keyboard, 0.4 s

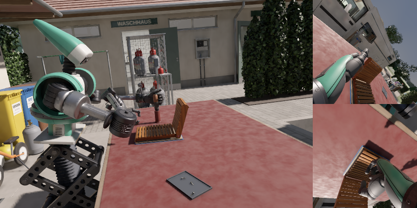R -119 341 1150, 96 28 2, -28 93 25, 13, tips 18 27 107, 17 67 108, 6 43 74, -10 40 66, -21 39 59. L -35 296 1440, 14 0 -99, -99 0 -14, 0, tips 65 -95 80, 23 -81 105, 5 -84 111, -13 -78 106, -32 -69 91. Base. Camera 481, -2 22 97, 100 9 0

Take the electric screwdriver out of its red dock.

L> a1 w1 index 0 7 -3 middle 0 7 -3 ring 0 6 -3 little 1 5 -3
